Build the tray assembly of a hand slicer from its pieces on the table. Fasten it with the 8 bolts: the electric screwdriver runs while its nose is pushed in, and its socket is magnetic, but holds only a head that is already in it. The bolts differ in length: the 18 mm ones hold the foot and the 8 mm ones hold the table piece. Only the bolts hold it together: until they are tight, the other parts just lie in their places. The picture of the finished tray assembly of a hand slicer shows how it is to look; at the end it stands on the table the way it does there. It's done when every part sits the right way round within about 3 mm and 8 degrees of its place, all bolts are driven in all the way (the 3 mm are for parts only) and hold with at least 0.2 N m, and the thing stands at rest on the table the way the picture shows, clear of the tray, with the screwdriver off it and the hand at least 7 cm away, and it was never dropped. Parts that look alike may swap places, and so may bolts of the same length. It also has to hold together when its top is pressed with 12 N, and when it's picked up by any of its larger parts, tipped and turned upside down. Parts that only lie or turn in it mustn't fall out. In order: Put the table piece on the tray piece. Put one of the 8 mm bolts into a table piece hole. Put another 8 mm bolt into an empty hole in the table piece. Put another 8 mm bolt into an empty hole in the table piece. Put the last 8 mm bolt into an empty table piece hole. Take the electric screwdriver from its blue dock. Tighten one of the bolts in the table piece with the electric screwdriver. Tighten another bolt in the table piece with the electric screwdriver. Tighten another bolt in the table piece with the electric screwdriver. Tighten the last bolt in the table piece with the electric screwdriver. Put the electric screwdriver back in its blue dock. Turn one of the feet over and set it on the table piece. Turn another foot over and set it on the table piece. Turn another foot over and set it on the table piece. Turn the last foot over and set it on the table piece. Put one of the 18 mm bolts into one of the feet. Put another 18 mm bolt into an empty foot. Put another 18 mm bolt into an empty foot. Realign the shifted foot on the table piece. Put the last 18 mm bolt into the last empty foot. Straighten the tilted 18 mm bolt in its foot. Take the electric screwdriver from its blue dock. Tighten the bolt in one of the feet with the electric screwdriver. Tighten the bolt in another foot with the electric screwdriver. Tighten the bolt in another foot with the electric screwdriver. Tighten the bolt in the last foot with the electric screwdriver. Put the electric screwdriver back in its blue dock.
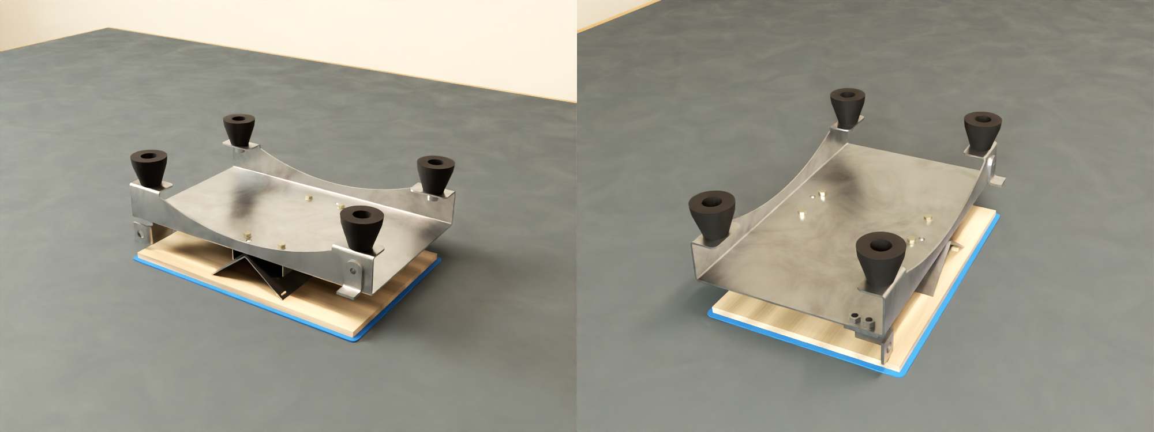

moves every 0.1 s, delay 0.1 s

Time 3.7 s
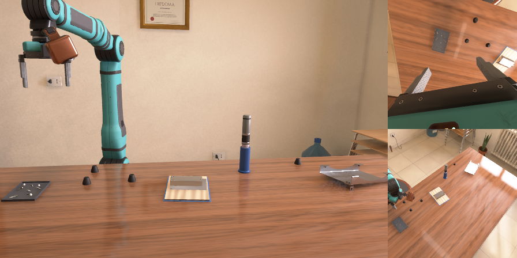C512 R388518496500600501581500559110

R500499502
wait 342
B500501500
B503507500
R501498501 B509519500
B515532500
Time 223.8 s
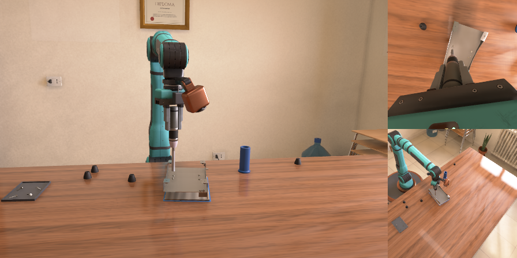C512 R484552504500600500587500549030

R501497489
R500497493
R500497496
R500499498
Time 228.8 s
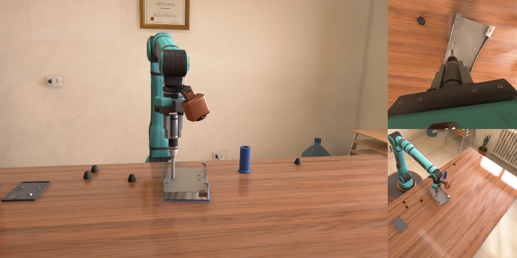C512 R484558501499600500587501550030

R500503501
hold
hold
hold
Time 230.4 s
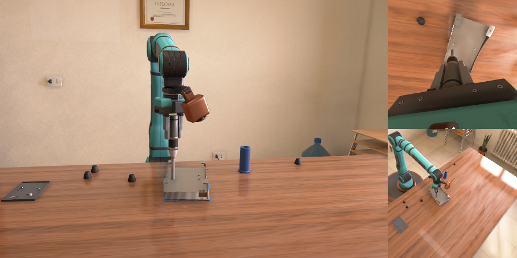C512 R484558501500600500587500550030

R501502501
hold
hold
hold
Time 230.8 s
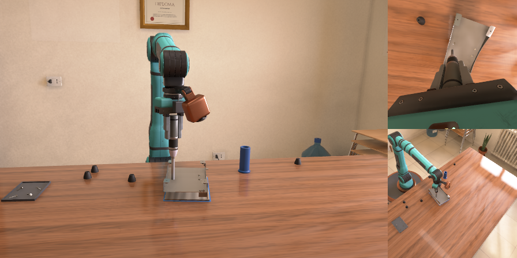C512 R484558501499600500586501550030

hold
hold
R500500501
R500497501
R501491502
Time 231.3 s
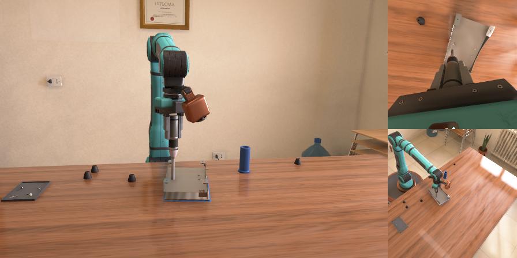C512 R484558501499600500587501550030

R505482503
R515477506
R530481510
R541492513
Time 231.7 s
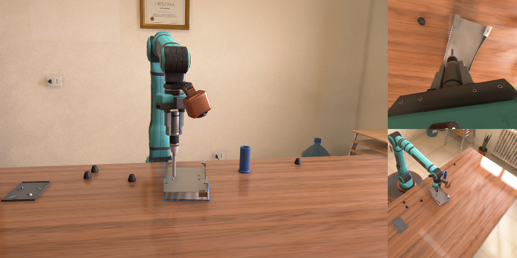C512 R485555501499600500587501550030

R543498512
R536499511
R527497508
R520497507
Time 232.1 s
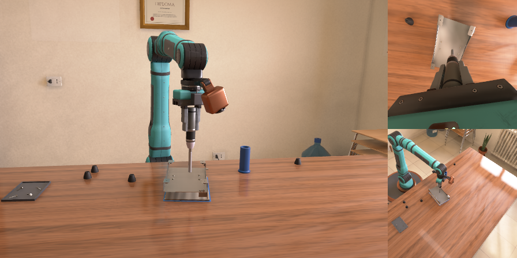C512 R499552505499600500587501550030

R514497506
R510497505
R506497503
R503497502
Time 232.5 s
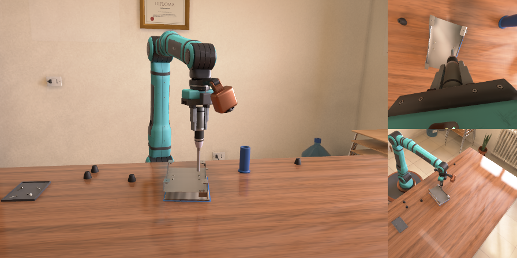C512 R505552507500600500587501549030

hold
R501499501
hold
hold
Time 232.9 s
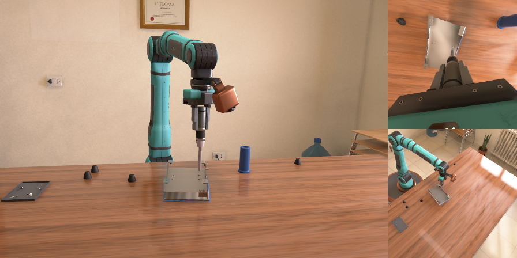C512 R506552507500600500587500550030

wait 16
R499498502
R499500506
R498502509
R499504508
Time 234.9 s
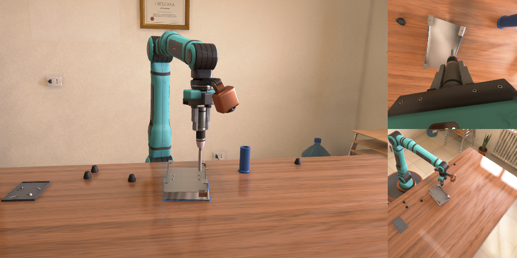C512 R506552507500600500587500550030

R499504504
R500505501
R500504500
R500504501
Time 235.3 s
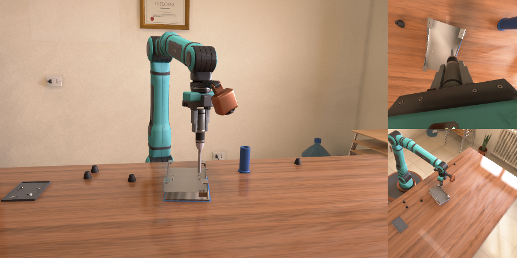C512 R506554509500600500587500550030

R500502502
R500501502
hold
R499499501
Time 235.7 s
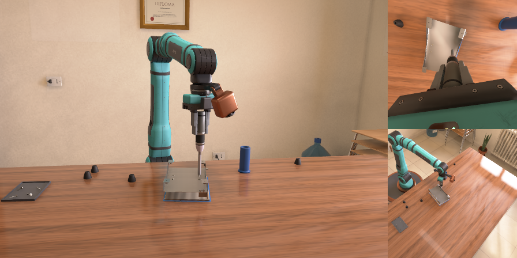C512 R506556509500600500587500550030

hold
R500499501
R500500501
hold
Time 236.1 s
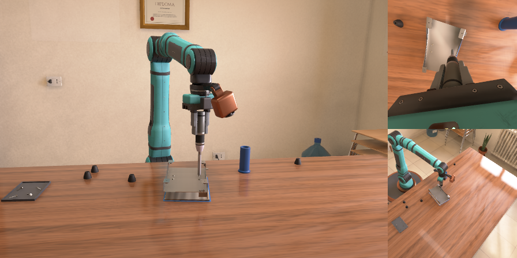C512 R506556509500600500587500550030

R500501500
R500503500
R500504500
R500505501
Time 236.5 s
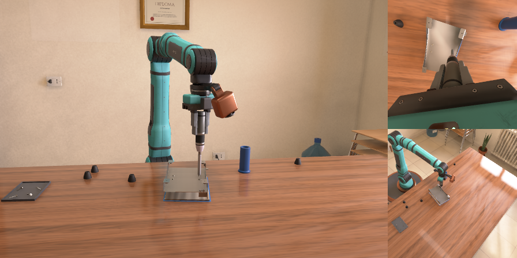C512 R506556509500600500587500550030

R499504501
hold
R500502501
hold
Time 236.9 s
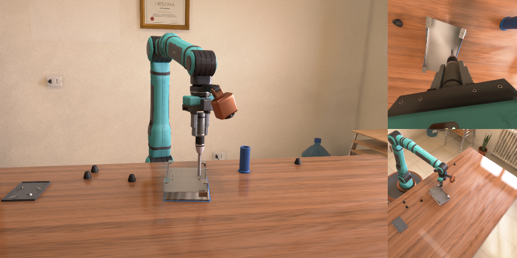C512 R506557509500600499587501550030

R500503501
hold
hold
hold
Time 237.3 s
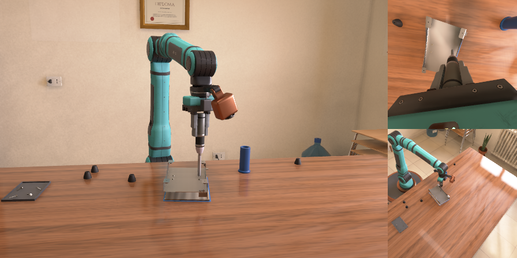C512 R506558509500600499587501550030

R500502501
hold
hold
R500502501
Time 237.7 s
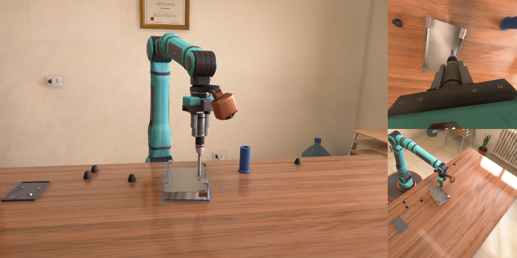C512 R506558509500600499587501550030

hold
R500503501
hold
hold
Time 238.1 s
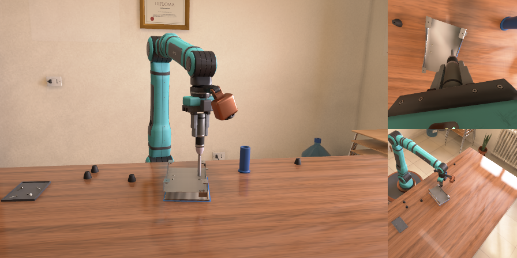C512 R506558509500600499587501550030

R500502502
hold
R500502501
hold
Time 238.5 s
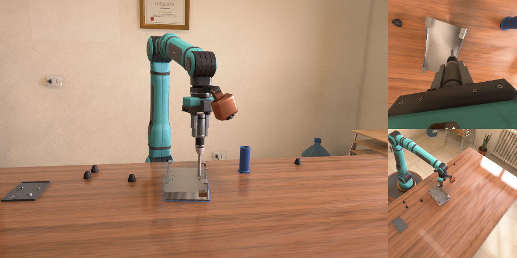C512 R506558509500600499587501550030

R500503500
hold
hold
hold
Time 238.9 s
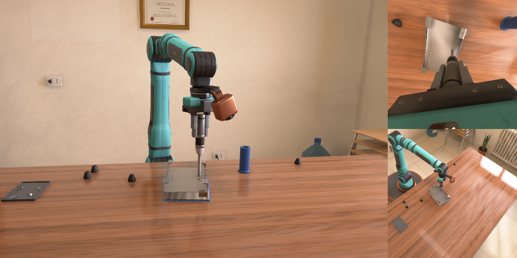C512 R506558509500600499587501550030

hold
hold
hold
hold
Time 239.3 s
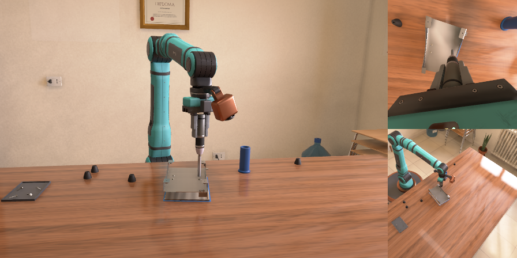C512 R506559509500600500587501550030

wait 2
R500501501
R500498501
R500493501
R502484503
R504474506
R514465516
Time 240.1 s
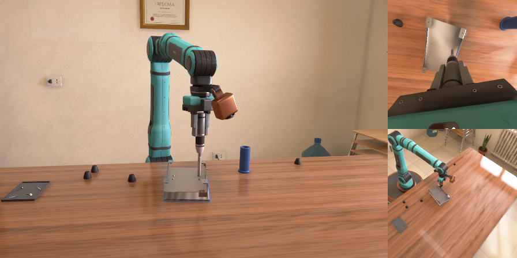C512 R506557509499600500587501550030

R526465526
R537472534
R542479538
R544484539
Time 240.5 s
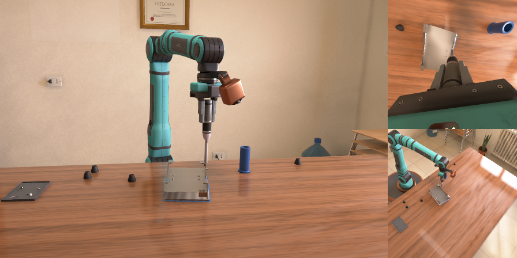C512 R513546516499600499587501550030

R546484540
R547483541501500499500
R546481541
R546481539
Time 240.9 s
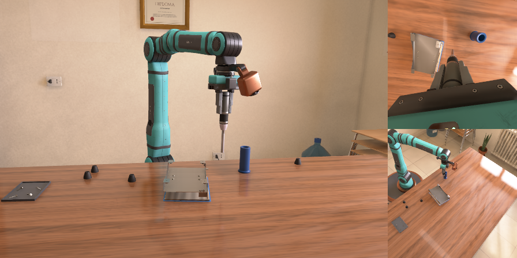C512 R527542528499600499587501550030

R546481538
R542487534
R535495529
R522503520
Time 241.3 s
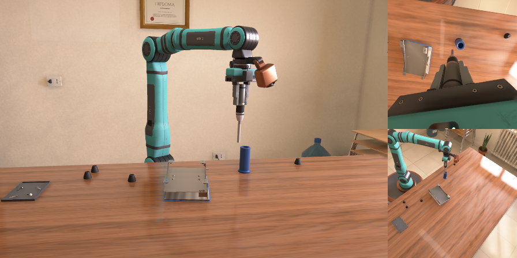C512 R545535544499600500587501550030

R511508511
R503507504
R500504500
hold
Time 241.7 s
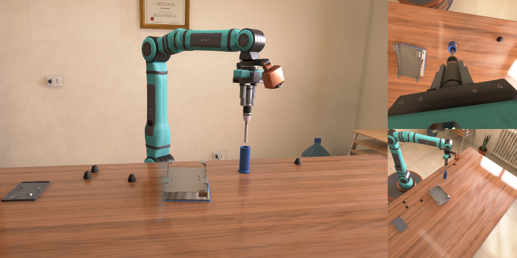C512 R551537549500600500587500549030

hold
hold
R499498501
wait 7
R499499501
R499503500
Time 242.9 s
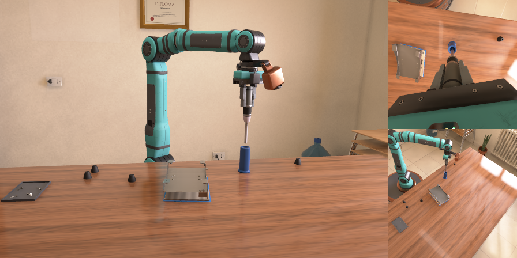C512 R551538549500600500587500549030

R499510500
R499520501
R499529502
R499535501
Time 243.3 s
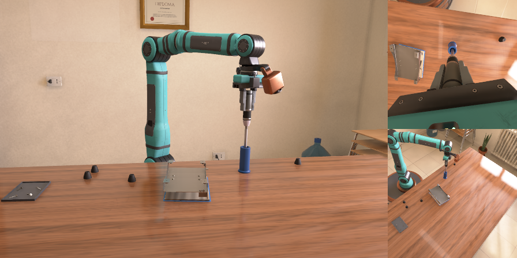C512 R551543549500600500587500549030

R499537500
R500536499
R500532500
R500525501
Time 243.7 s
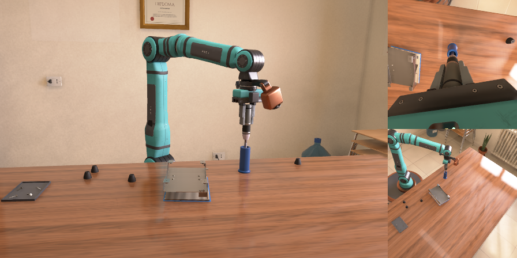C512 R551555548500600500587500550030

R499518502
R499511501
R499507501
R499504500
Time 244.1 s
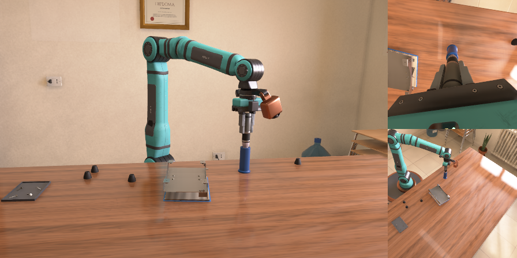C512 R551564549500600500587500550030

R499503501
R499501500
hold
hold
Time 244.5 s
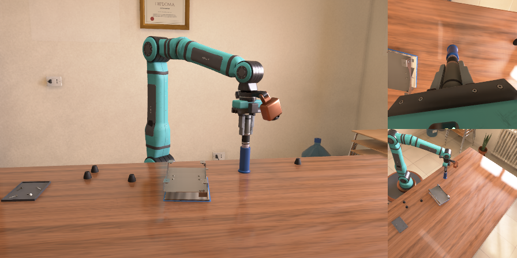C512 R550565548500600500587500550030

hold
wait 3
R500500501500500500518
hold
hold
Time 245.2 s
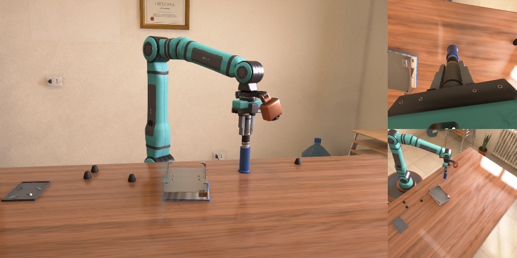C512 R551565548500600500587500550040

hold
hold
R499499500
hold
hold
hold
R499499501
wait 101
R499496501
R498491501
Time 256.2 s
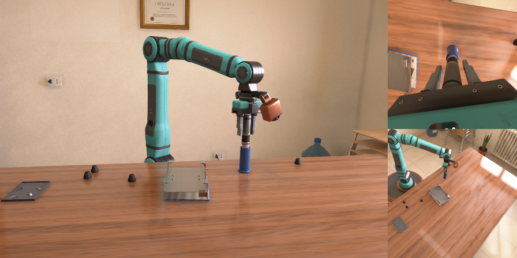C512 R551565548500600500587500550048

R498481501
R498469501
R499455501
R500445501
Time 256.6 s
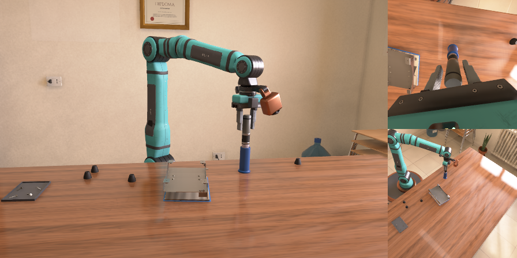C512 R550560548500600500587500550048

R508446503497504498500
R520456507493512496500
R533477512487521495500
R544499515483528495500
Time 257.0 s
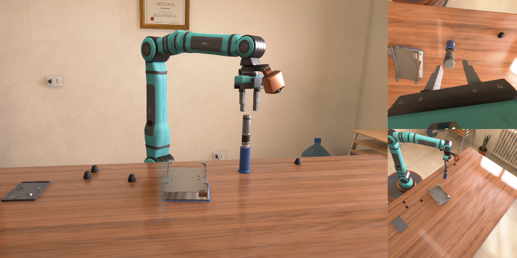C512 R553542549502600497589500545048

R549517517479532495500
R549525517478534496500
R548528518477534498492
R548529518478534501500
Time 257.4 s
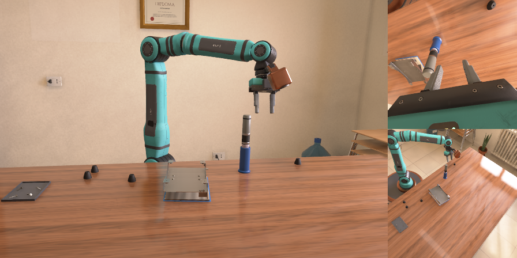C512 R571546555500595470600501504046

R550529518478533504500
R550527520478534506500
R548527521479534508500
R546528522480534510500
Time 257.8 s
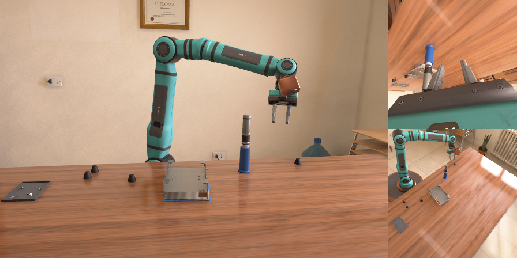C512 R586555561483585451595501468040

R542532521482533512500
R538537519484531513500
R532543517488527512500
R525549515492521510500
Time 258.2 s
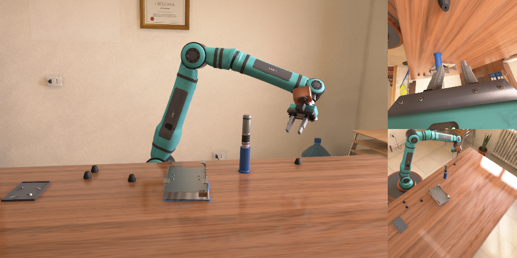C512 R604568570448566446572499431040

R516551512495514508500
R508549509497508505500
R503540506499504502500
R500529502
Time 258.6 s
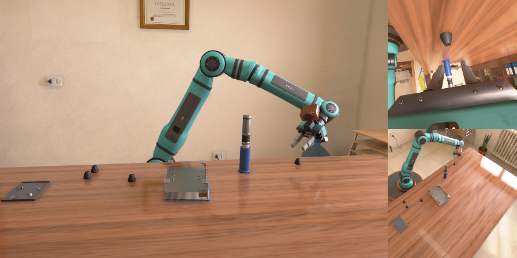C512 R610586574434557451560500420040

R500516500
R499507499
hold
R499499500
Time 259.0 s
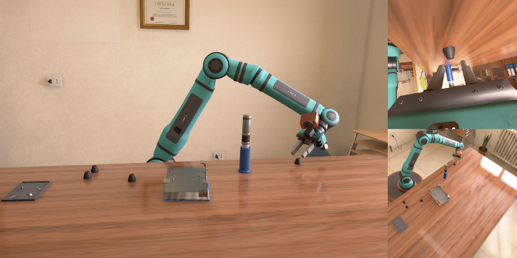C512 R610592574434557452559500419040

hold
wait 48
R499501500
R499506501
R499511501
